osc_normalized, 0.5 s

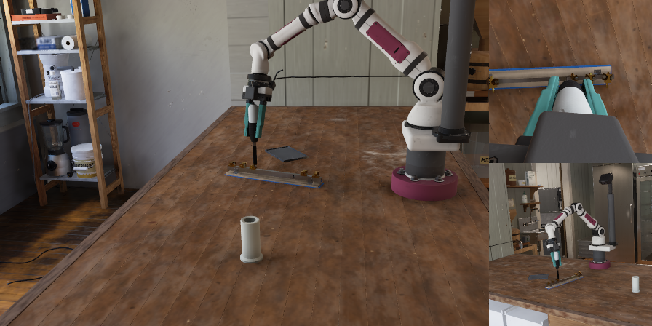R 486 -61 140, 10 24 -97, 91 -41 0, 30. Camera 206 1356 516, 20 -93 -31, -98 -20 -4

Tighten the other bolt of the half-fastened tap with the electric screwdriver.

[-0.002, -0.005, -0.016, 0.000, 0.000, 0.000, 1.00]
